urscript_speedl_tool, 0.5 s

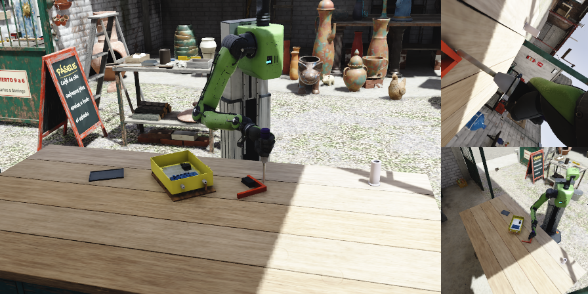R 144 649 1589, -15 11 -98, 98 10 -14, 0, tips 36 63 103, 19 35 71, 6 34 70, -9 30 66. Base. Camera 1590, -1 37 93, 100 3 0

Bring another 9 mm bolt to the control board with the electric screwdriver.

speedl(in_tool([0.009, 0.000, 0.001, 0.00, 0.00, 0.00]), a=5)
rq_move(255)
set_thumb([0.000, 0.000, 0.000])
set_index([0.000, 0.000, 0.000])
set_middle([-0.002, 0.000, -0.002])
set_ring([0.000, 0.000, 0.000])
set_base([0.000, 0.000, 0.000])
